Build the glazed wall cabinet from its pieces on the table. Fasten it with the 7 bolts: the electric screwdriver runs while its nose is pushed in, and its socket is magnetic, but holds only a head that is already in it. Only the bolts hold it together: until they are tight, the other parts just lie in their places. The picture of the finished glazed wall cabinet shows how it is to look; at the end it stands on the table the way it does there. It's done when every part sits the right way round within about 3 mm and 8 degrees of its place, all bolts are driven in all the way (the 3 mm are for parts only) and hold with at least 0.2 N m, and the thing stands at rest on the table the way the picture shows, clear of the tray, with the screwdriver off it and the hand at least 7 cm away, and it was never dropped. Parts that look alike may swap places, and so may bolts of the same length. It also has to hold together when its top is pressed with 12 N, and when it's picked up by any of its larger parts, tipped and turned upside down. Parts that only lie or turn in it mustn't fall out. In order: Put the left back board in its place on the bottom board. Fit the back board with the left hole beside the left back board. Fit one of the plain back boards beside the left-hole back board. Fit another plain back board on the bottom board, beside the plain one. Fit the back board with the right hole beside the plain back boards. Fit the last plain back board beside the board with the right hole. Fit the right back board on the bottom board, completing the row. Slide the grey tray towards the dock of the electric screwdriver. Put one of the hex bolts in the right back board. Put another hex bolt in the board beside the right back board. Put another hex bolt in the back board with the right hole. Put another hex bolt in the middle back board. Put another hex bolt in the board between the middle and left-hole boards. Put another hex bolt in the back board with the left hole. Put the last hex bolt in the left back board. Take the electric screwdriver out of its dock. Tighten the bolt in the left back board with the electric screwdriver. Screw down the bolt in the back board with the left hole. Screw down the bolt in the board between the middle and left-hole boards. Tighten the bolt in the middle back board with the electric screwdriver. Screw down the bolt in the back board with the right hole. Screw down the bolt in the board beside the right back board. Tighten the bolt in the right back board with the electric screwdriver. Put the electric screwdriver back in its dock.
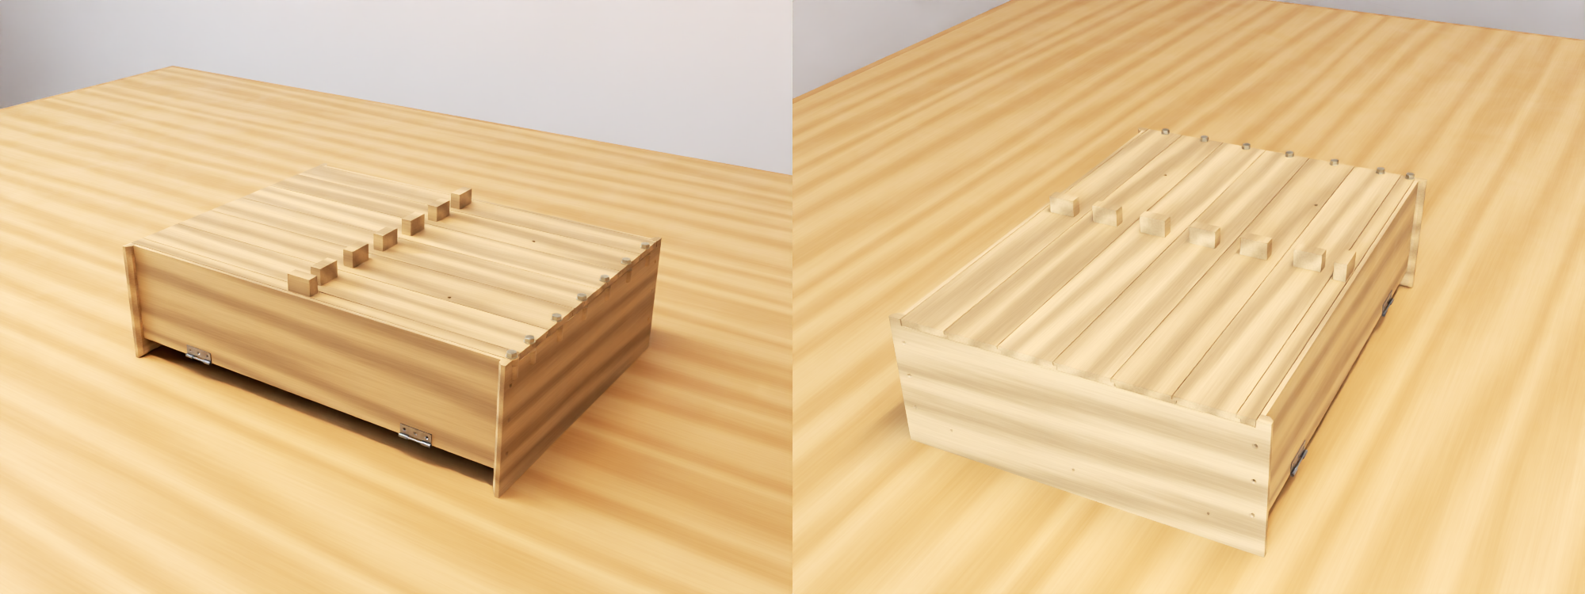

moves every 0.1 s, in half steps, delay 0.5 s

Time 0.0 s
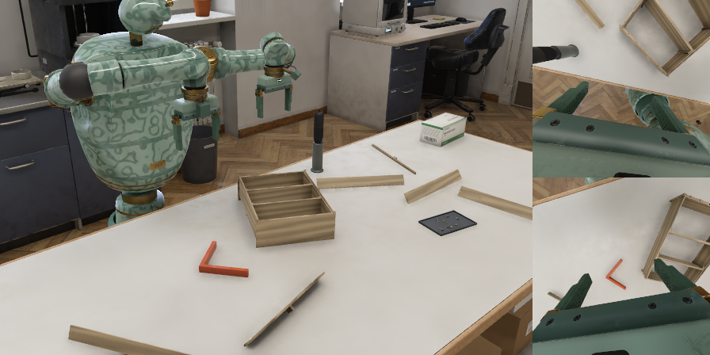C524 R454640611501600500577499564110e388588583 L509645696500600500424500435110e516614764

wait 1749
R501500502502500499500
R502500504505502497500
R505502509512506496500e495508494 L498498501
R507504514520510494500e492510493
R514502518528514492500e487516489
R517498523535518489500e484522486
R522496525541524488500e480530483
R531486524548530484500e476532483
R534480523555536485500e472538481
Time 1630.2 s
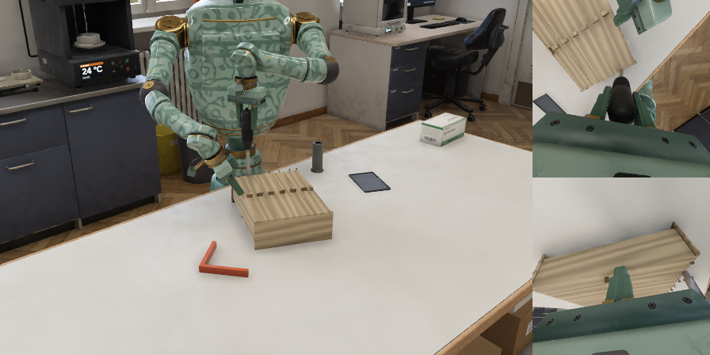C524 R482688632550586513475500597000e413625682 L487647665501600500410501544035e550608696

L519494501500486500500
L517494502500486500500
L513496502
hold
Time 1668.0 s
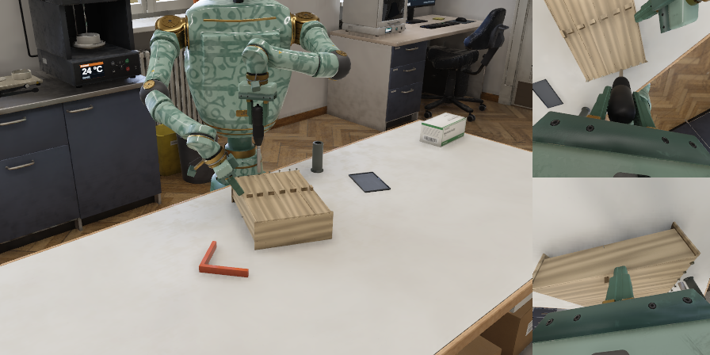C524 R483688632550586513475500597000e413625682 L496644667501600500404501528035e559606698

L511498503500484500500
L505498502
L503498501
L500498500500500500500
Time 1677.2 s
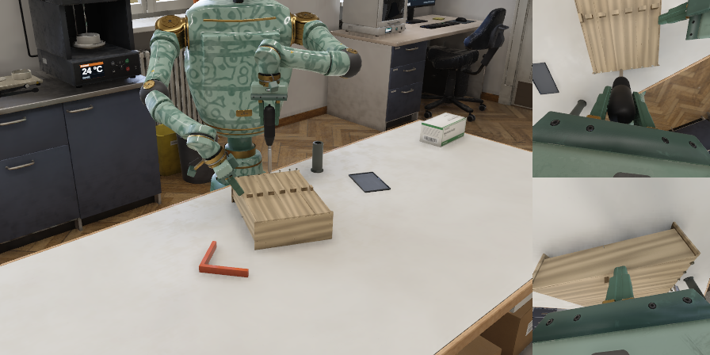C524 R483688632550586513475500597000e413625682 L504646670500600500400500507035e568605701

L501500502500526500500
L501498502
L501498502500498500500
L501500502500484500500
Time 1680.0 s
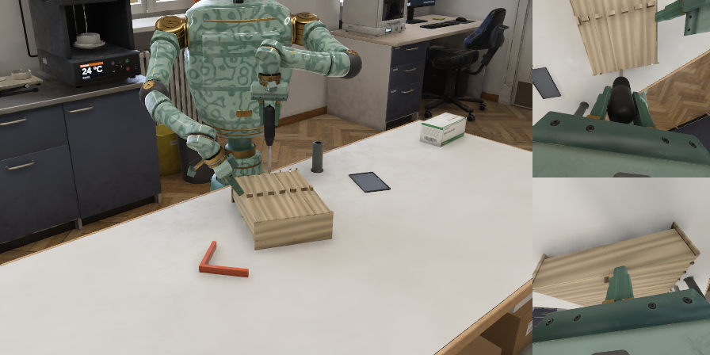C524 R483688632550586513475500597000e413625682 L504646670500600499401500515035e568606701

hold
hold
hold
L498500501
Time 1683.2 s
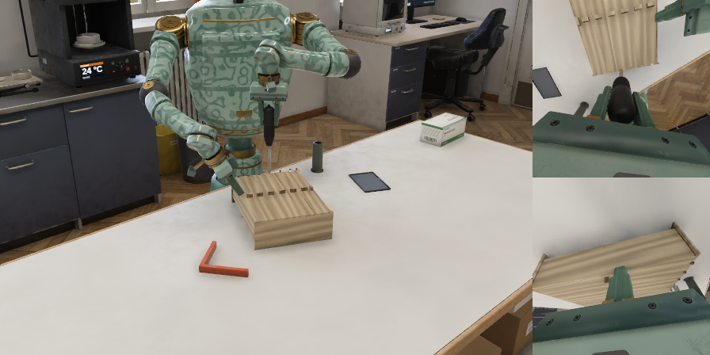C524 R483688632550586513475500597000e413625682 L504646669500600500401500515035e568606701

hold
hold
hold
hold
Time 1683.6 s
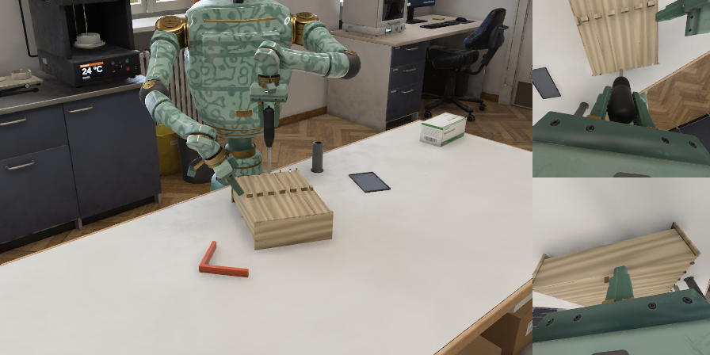C524 R483688632550586513475500597000e413625682 L504647669501600500401501515035e568606701

hold
hold
hold
L502508499
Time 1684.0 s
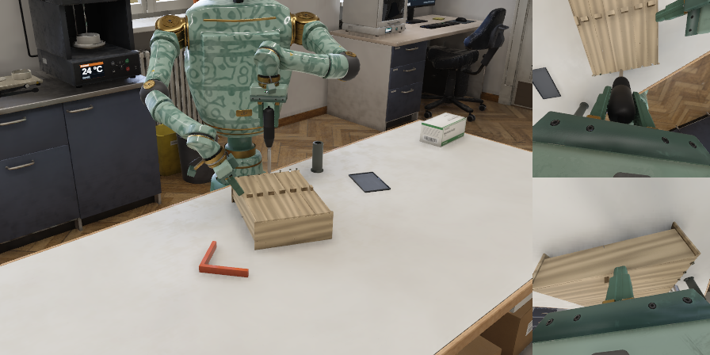C524 R483688632550586513475500597000e414625682 L504647669501600500401501515035e567607701

hold
L501508502
hold
L501510502
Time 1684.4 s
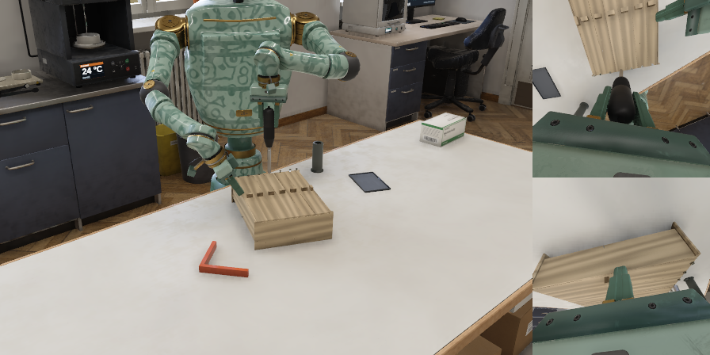C524 R483688632550586513475500597000e413625682 L504647669501600500401501515035e567607701

hold
hold
hold
hold
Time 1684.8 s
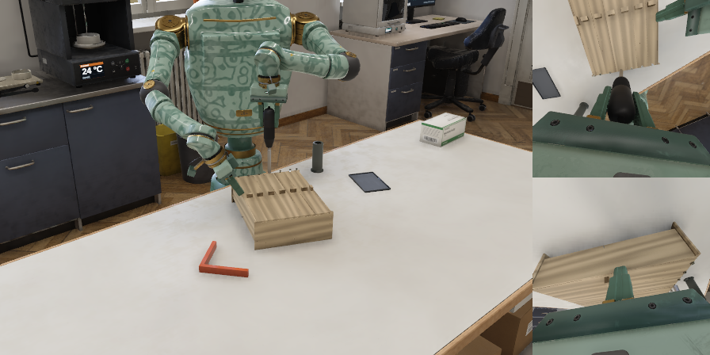C524 R483688632550586513475500597000e413625682 L504647669500600500401500515035e567608701

hold
hold
hold
L500508500
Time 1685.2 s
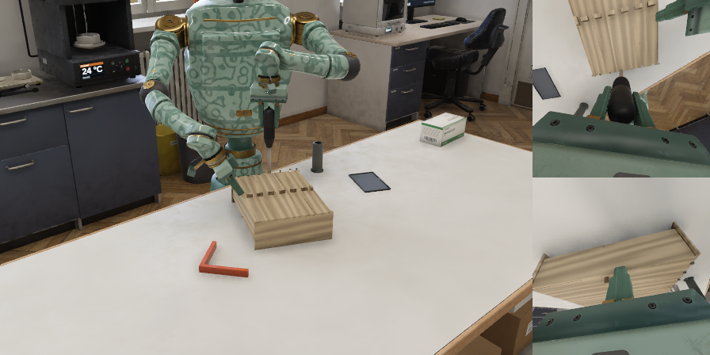C524 R483688632550586513475500597000e414625682 L504648670500600500401500515035e567608701

hold
L500508500
hold
hold
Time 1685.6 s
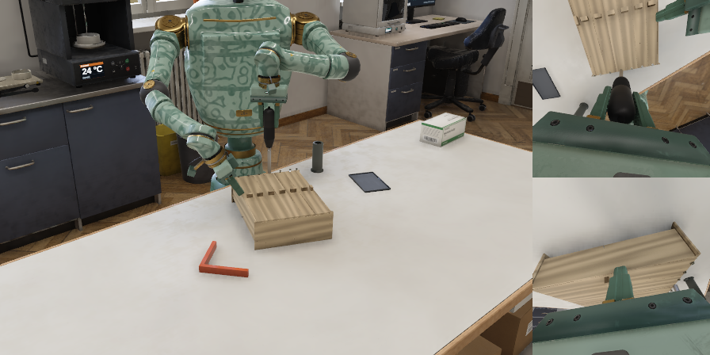C524 R483688632550586513475500597000e414625682 L504648670500600500401500515035e567608701

L502508499
hold
hold
L501508502
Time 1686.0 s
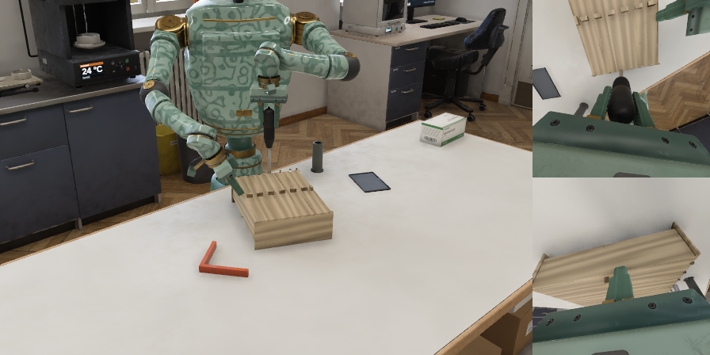C524 R483688632550586513475500597000e414625682 L504648670500600500401500515035e567608701

hold
hold
L500508500
hold
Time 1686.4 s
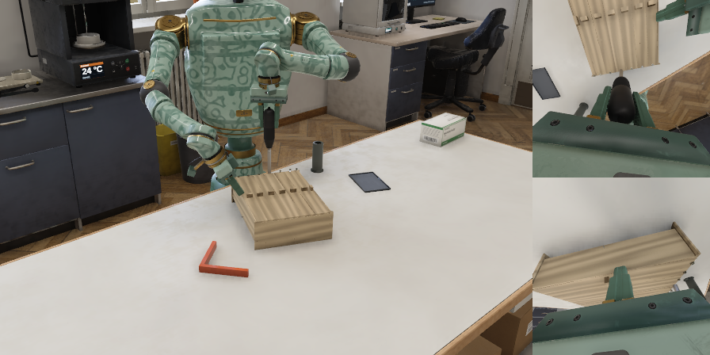C524 R483688632550586513475500597000e414625682 L504648669500600500401500515035e567608701

hold
L502508499
hold
L500508500
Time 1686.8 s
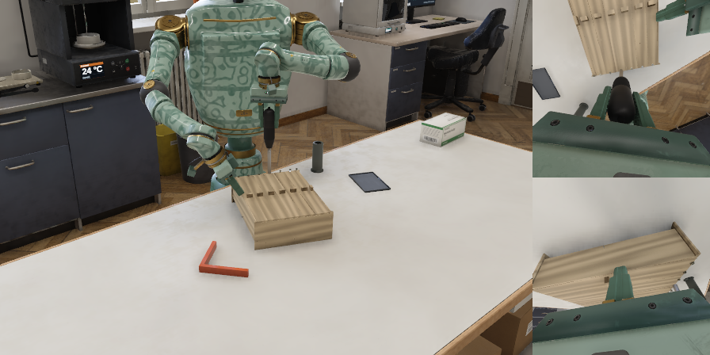C524 R483688632550586513475500597000e413625682 L504648670500600500401500515035e568608702

hold
hold
hold
hold
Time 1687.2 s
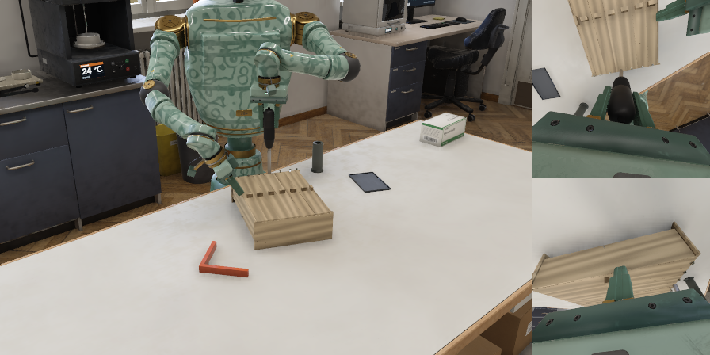C524 R483688632550586513475500597000e414625682 L504648669500600500401500514035e567608701

hold
L500510500
hold
hold
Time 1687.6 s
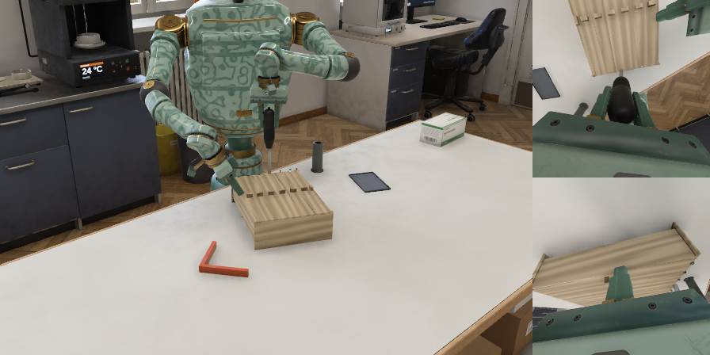C524 R483688632550586513475500597000e414625682 L504648669500600500401500515035e567608701

hold
hold
hold
hold
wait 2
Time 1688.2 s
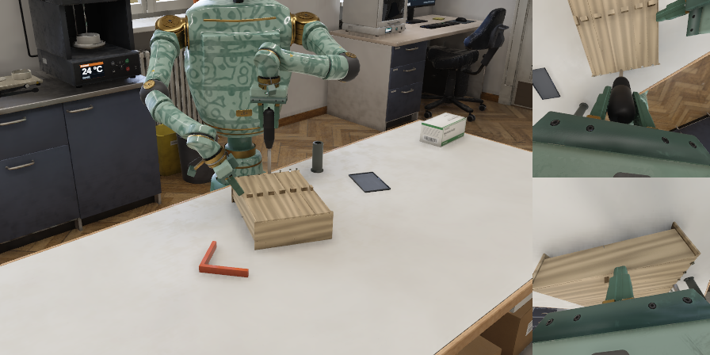C524 R483688632550586513475500597000e414625682 L504648669501600500401501515035e567608701

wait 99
L500508500
L502502499
L503494501
L501490502
L501488502
L501476502
L505472502500504500500
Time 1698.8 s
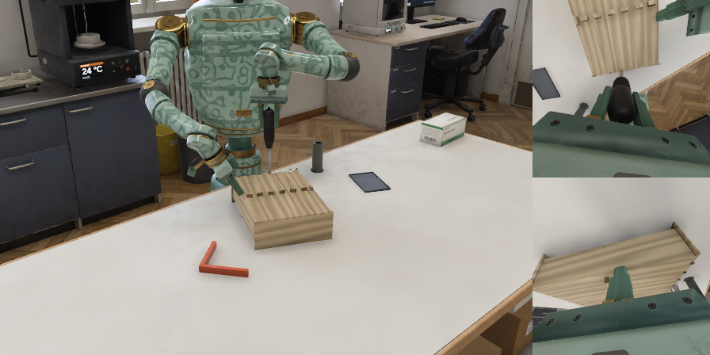C524 R483688632550586513475500597000e413625682 L504648669501600500401501515035e567608701

L512482501500512500500
L517490502500518500500
L520494503500522500500
L518494504500522500500
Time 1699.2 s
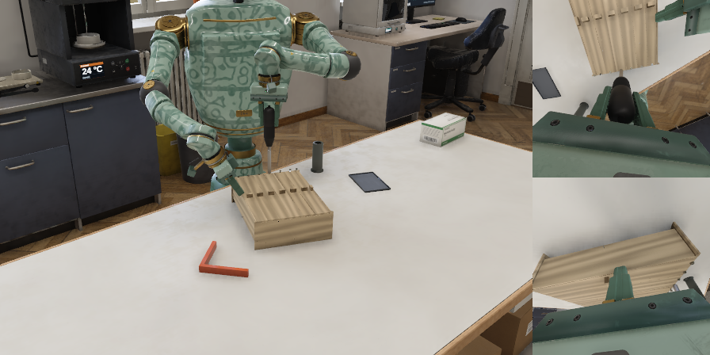C524 R483688632550586513475500597000e413625682 L504646670500600500401500515035e568607701

L515496503500520500500
L513496502500516500500
hold
L503498501
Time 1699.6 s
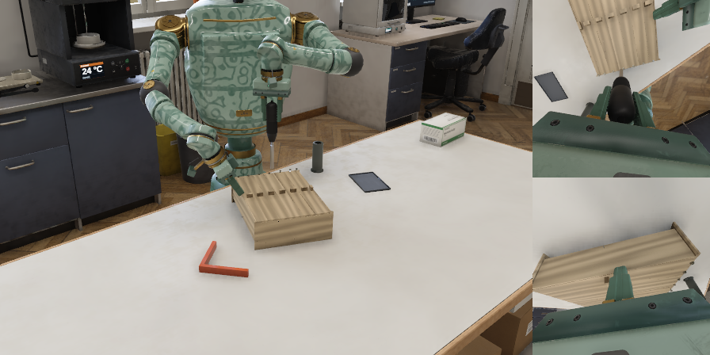C524 R483688632550586513475500597000e413625682 L508643670500600500404500527035e571604702

hold
hold
hold
hold
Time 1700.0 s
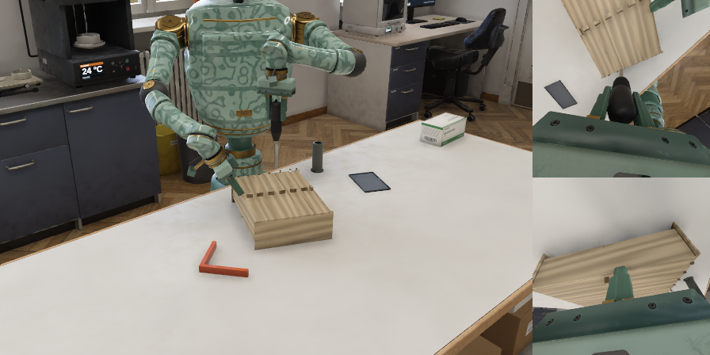C524 R483688632550586513475500597000e413625682 L510642671500600500407500537035e572605703

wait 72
L504500500
L511502503500496500500e507510505
L513502504
L512502505500496500500
L509502504500494500500
L506504503500494500500
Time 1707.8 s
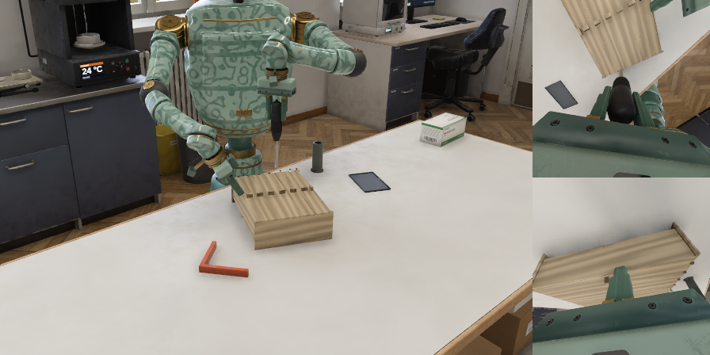C524 R483688632550586513475500597000e413625682 L510642671500600500407500537035e573605703

L505506502500496500500
L503506501500496500500
L500504500500496500500
L500502500
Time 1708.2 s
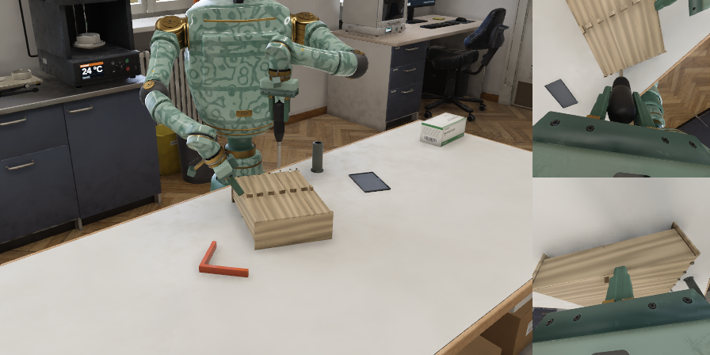C524 R483688632550586513475500597000e413625682 L513643672500600500406500534035e575607705

hold
L500500500
L500500500500494500500
L501498502500486500500
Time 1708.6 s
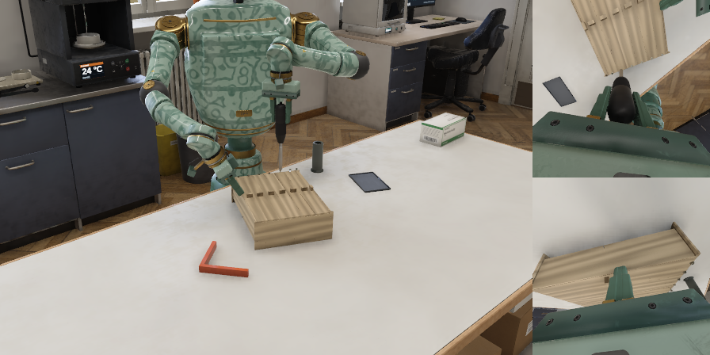C524 R483688632550586513475500597000e413625682 L514645672500600500405500531035e576607705

L499496503500482500500
L498498501502482499500
L499498498502494499500
L499496498501512502500
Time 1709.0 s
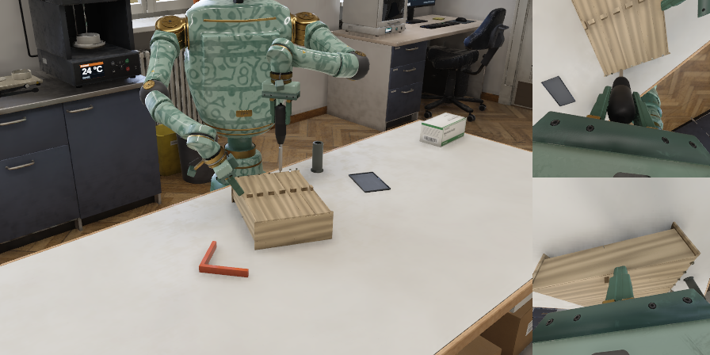C524 R483688632550586513475500597000e413625682 L513646672500600500405500530035e576608705

L501496497500522500500
L502498499500526500500
L502498499500526500500
L503498501500524500500e497516504
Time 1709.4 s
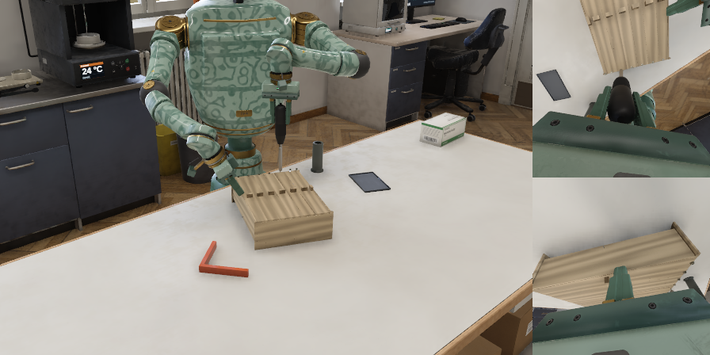C524 R483688632550586513475500597000e413625682 L513646672500600500402501519035e576606705

L501498502
L499500503500494500500
L500500500500480500500
L500500500500474500500
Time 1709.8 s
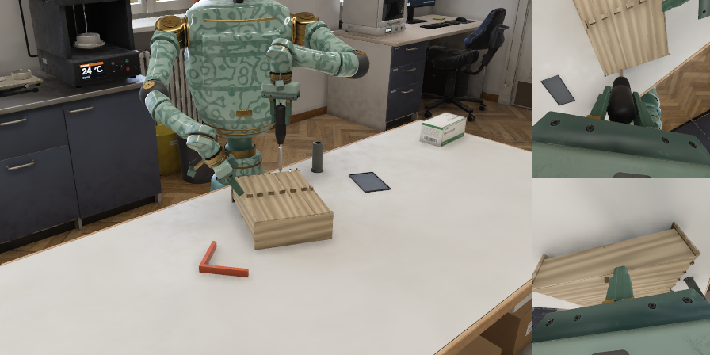C524 R483688632550586513475500597000e413625682 L513646672500600500406500534035e575608705

L500500500500474500500
L500498500502476499500
L500498500502494499500
L501498502502516499500
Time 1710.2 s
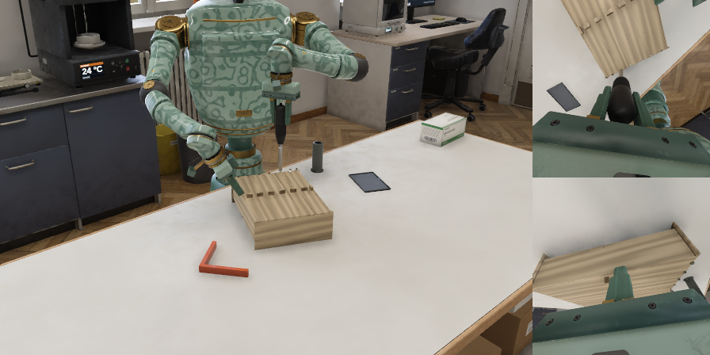C524 R483688632550586513475500597000e413625682 L513646672500600500407500537035e575609705

L499498503500530500500
L497496504502532499500
L496496502502514499500
L496496497502488499500
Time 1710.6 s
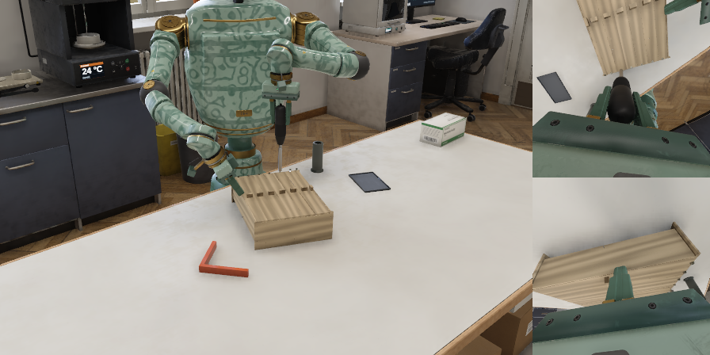C524 R483688632550586513475500597000e413625682 L513646672500600500402500520035e576607705

L498498496500480500500e496500497
L500498496
L501500497
L504500498
